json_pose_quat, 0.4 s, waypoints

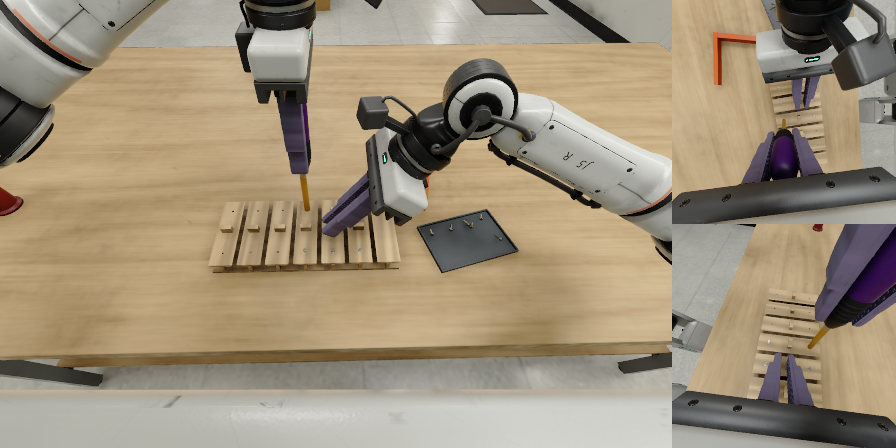R 399 6 57, 0 57 -82, 100 0 0, 11. L 449 51 157, 1 1 -100, -100 0 -1, 31. Base. Camera 143 0 420, 58 0 -82, 0 -100 0
{"right": {"position": [0.399, 0.006, 0.057], "rotation": [0.211, -0.676, -0.675, -0.208], "gripper": 0.011}, "left": {"position": [0.449, 0.051, 0.157], "rotation": [0.005, -0.708, 0.707, 0.000], "gripper": 0.031}, "base": [0.000, 0.000, 0.000]}

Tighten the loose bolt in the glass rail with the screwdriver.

{"right": {"position": [0.398, 0.006, 0.055], "rotation": [0.208, -0.676, -0.677, -0.202]}, "left": {"position": [0.427, 0.050, 0.183], "rotation": [0.003, -0.708, 0.706, -0.001], "gripper": 0.000}, "base": [-0.001, 0.000, -0.001]}
